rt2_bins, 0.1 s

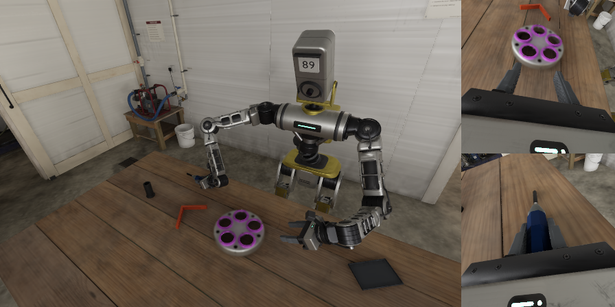R 286 -525 21, -16 -89 -43, -99 17 0, 33. L 484 80 165, -2 -85 -53, -100 3 -1, 60. Base. Camera 1021 246 854, -68 -50 -54, -55 83 -7

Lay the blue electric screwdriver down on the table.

0 128 128 128 128 128 128 185 128 128 128 128 128 128 116 128 128 128
